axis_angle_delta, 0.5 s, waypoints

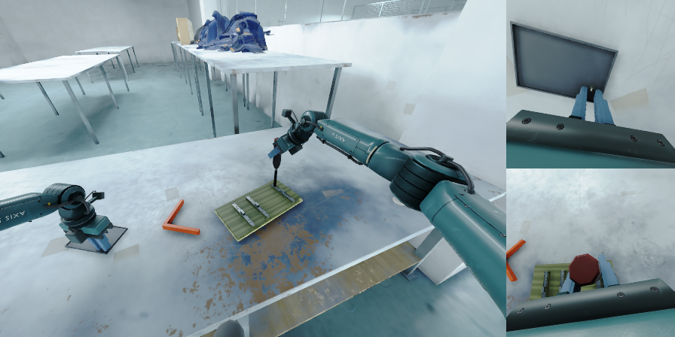R 729 -154 946, 50 40 -77, 63 -78 1, 30. L 512 420 775, 0 0 -100, -25 -97 0, 14. Base. Camera 117 -9 1311, 82 -8 -57, -10 -99 0

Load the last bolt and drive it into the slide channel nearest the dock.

right position: 0.0 0.0 -0.9; rotation: 0.95 0.28 0.12 0.3; gripper: 0.1
left position: 0.0 0.0 -0.3; rotation: -0.97 0.11 0.20 0.2; gripper: 0.0
base: 0.0 0.0 0.0
